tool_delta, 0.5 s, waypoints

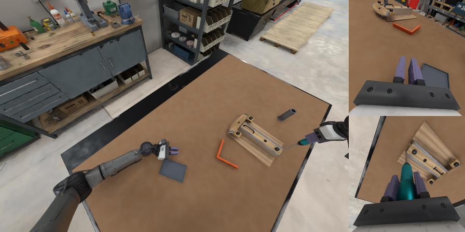R 659 528 182, 0 100 3, -100 0 -1, 34. L 12 699 164, 96 27 0, 0 0 -100, 12. Base. Head 0 60. Camera 768, 0 87 50, 100 0 0

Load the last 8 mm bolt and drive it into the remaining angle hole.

R499500507499500500466 L500500500500500500500 B500500500
